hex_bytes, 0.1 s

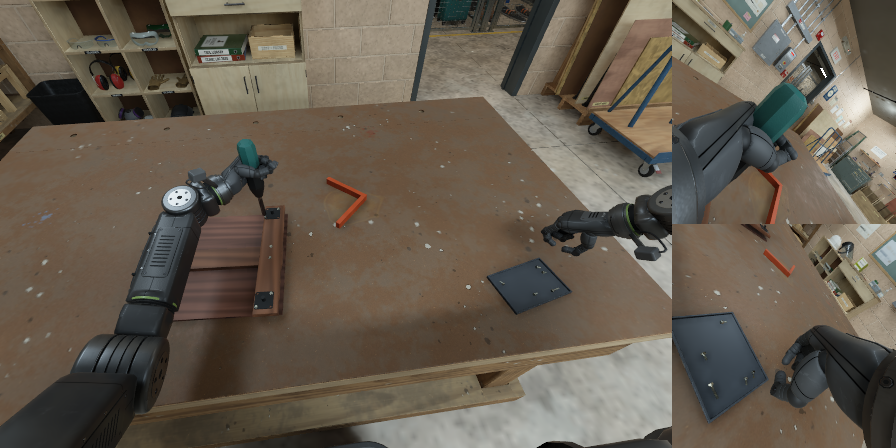R 476 529 390, 0 100 0, -73 0 68, 4, tips 14 27 91, 15 51 92, 5 36 62, -8 34 55, -18 32 50. L -129 404 524, 99 0 13, 13 7 -99, 0, tips 12 -39 96, 18 -23 95, 6 -33 64, -8 -32 63, -19 -31 62. Base. Camera 599, 0 76 66, 100 0 0

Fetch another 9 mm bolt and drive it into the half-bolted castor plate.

800800800800800800F4F8008008008008008008008008008008008008008008008018137FD800800800FFF800800800800800800800800800800800800800800800800800800
